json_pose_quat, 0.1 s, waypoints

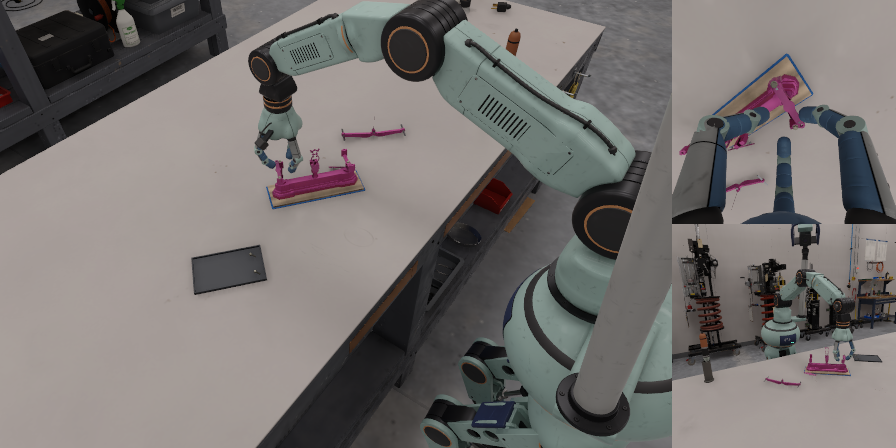R 635 4 90, 0 0 -100, 97 -22 0, 40, tips 0 -27 146, 24 14 146, -24 14 146. Base. Camera -14 649 836, 42 -54 -73, -79 -61 -1
{"arm": {"position": [0.635, 0.004, 0.090], "rotation": [0.001, 0.782, 0.623, -0.002], "gripper": 0.040, "thumb": [0.000, -0.027, 0.146], "index": [0.024, 0.014, 0.146], "middle": [-0.024, 0.014, 0.146]}, "base": [0.000, 0.000, 0.000]}

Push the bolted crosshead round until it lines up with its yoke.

{"arm": {"position": [0.635, 0.003, 0.089], "rotation": [0.001, 0.777, 0.630, -0.001], "gripper": 0.038, "thumb": [0.000, -0.028, 0.146], "index": [0.023, 0.013, 0.145]}}
